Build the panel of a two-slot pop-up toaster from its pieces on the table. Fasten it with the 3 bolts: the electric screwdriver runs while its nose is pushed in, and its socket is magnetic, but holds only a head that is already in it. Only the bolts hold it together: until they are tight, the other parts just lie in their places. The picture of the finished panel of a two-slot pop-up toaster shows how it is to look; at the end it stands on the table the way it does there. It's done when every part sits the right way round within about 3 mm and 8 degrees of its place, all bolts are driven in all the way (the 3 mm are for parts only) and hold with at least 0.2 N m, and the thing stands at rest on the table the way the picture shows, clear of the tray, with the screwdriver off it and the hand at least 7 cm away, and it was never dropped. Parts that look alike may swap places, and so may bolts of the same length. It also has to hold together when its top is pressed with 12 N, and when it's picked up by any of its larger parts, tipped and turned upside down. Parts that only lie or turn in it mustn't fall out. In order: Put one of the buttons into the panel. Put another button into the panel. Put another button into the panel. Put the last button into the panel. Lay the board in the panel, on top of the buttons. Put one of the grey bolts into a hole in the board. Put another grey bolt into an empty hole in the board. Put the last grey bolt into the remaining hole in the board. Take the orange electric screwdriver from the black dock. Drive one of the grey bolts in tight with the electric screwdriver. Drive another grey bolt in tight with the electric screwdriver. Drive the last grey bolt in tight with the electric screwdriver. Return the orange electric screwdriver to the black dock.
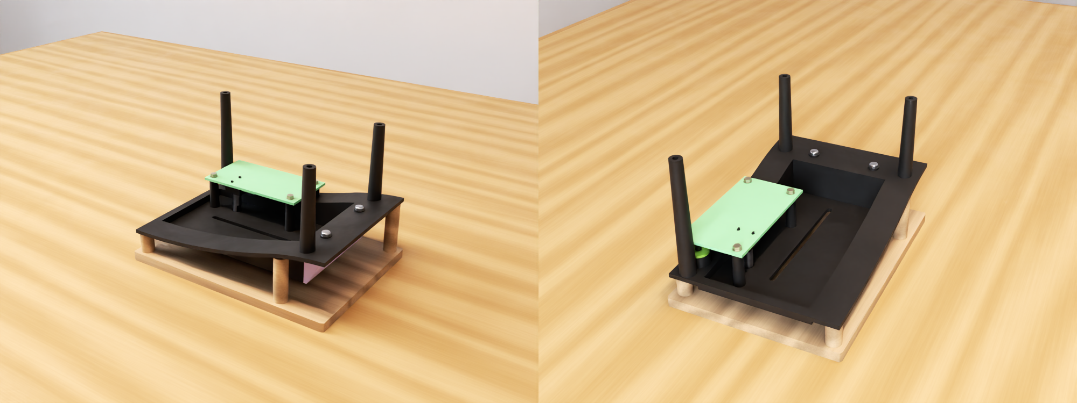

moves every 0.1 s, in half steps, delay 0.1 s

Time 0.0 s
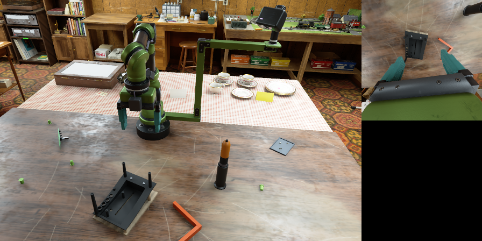C533 R472613412500600501599500488094e471560490

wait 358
R491504504503500499500
R481510511507500499460
R462526521512500499460
R443540532516500499460
R429550534520500497460
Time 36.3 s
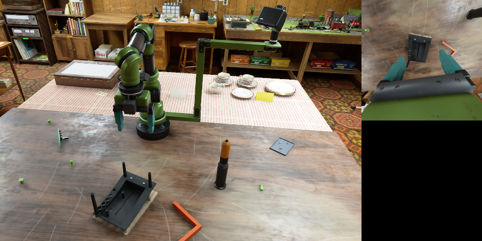C533 R466617415501600507599500488080e470560489

R419554531522500496460
R416558533523500498470
R417562539523500498500
R421562541521500497500
R422560539521500497500
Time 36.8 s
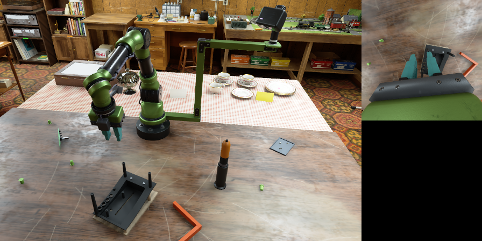C533 R445632425504596527599500488028e465563484

R424560535523500498500
R426560536523500498500
R426560539521500497500
R425560538521500497500
R426562536521500497500
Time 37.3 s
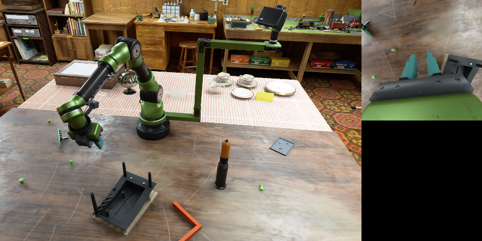C533 R424648435506588546599499487028e456570473

R426562534523500498500
R425560534523500498500
R426560534521500497500
R427562537521500497500
R429560538521500497500
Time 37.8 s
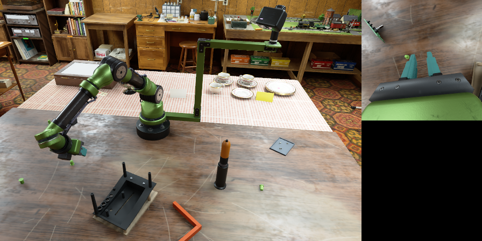C533 R404665444509577564599500487028e444584462

R433558535519500498500
R441556528516498499500
R464542518509498500500
R485526508
R497512501
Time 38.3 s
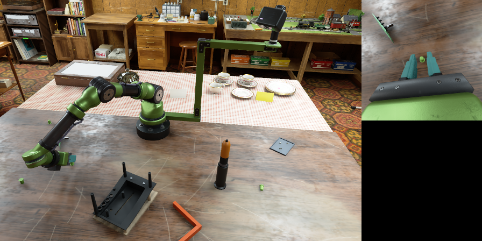C533 R390678450510567574599500487028e433601455

R501506498500500500500
hold
hold
R500498500
hold
hold
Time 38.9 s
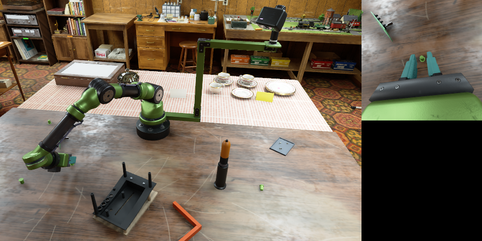C533 R390680450510567574599500487028e433602455

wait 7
R499504502
R498506504
R500508504
R501510503
R501510503500498500500
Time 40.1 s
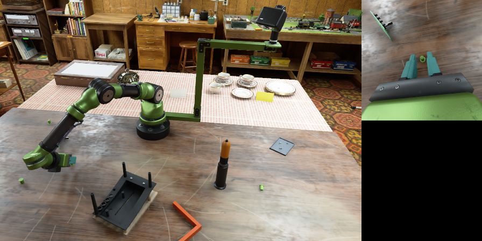C533 R390681451510567574599500487028e433602455

R498510504
R499510502
R500510500
R500510500
R500510500
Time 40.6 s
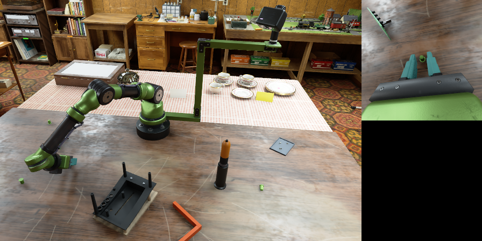C533 R390683452509567574599500488028e432603455

R500508500
R500504500
R500502500
R500500500500500500497
R500500500500500500508
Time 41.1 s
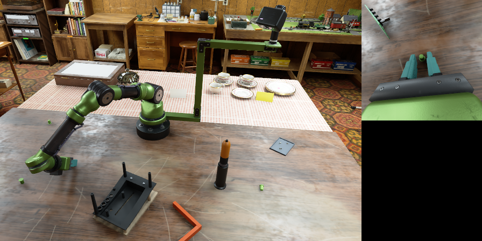C533 R390685452509567574599500488028e432604454

hold
hold
R500500500500500500497
hold
hold
hold
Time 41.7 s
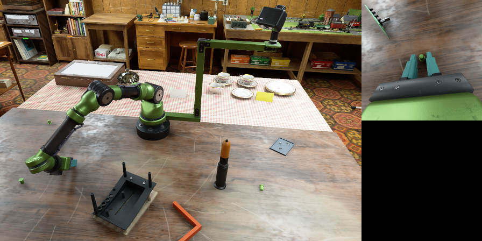C533 R390685452509567574599500488026e432604454

R500500500500500500497
hold
R500500500500500500497
hold
R500500500500500500497
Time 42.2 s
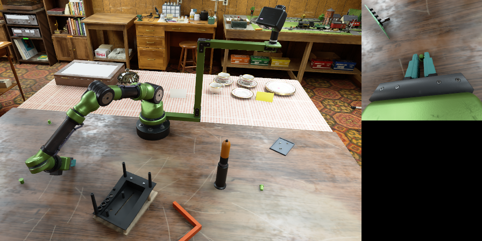C533 R390685452509567574599500488016e432604454

hold
R500500500500500500497
hold
R500500500500500500497
hold
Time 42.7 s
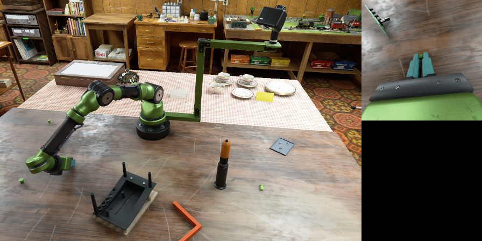C533 R390685452509567574599500488011e432604454

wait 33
R500496500
R500490500
R499486497497504501500
R499486493490514502500
R499488488483522503500
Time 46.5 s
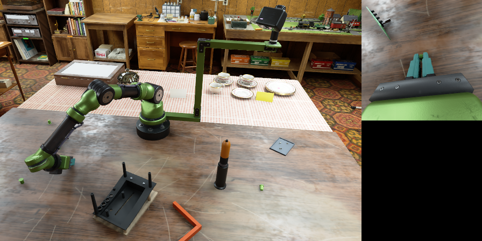C533 R390683451509567573599500487011e432603455

R498494486480528503500
R498498486479530505500
R501498485478530507500
R501498485479530510500
R500498487479530510500
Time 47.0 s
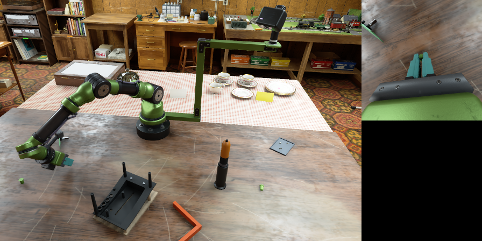C533 R390681448523580556593500463011e429598460

R500498487478530511500
R500498487480530512500
R500498487482530513500
R500498487482530513500
R500500487483530516500
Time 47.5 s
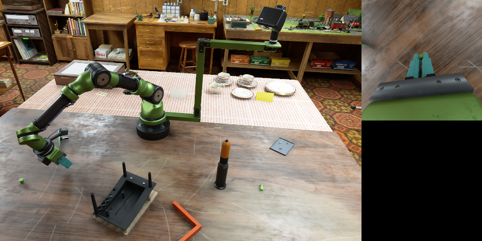C533 R390681444526591534579500439011e429591466

R500500487483530516500
R501498485485528517500
R501498485486528518500
R501498485486530518500
R498498486487530520500
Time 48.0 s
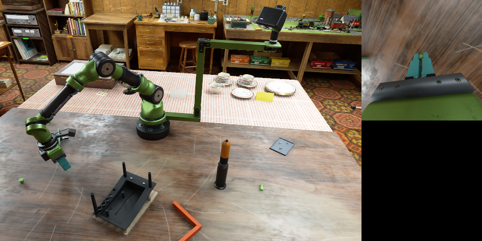C533 R390681440518597513560500420011e433583470

R498498486489530521500
R501498485490530520500
R501500485490530520500
R500500487491530522500
R500500487494528521500
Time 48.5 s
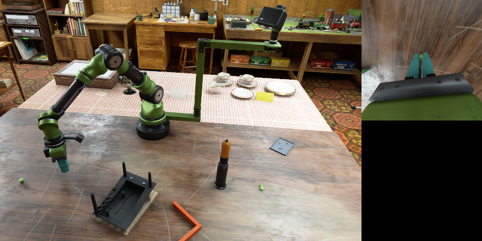C533 R390681436501600500535500406011e441577472

R500500487495528522500
R500500487497530523500
R501500485497530523500
R501502485500530522500
R503502486500530522500
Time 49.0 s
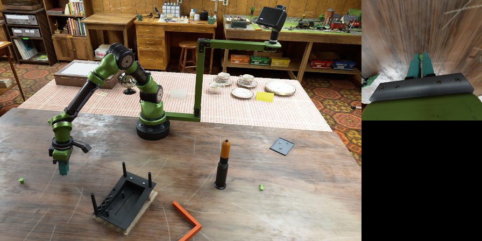C533 R390681433480598498508500400011e451575468

R501502485502530523500
R500500487503530524500
R500500487504530522500
R499502484504530522500
R498502486506530523500
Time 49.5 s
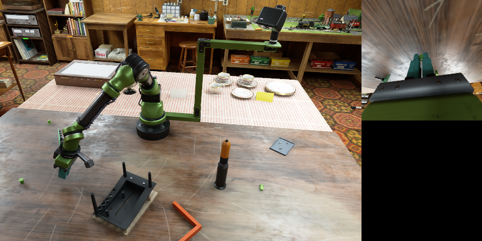C533 R390681429460591509480501402011e466582457

R500502487507530522500
R499502488510530521500
R499502488510530521500
R500502487510528521500
R500502487511526519500
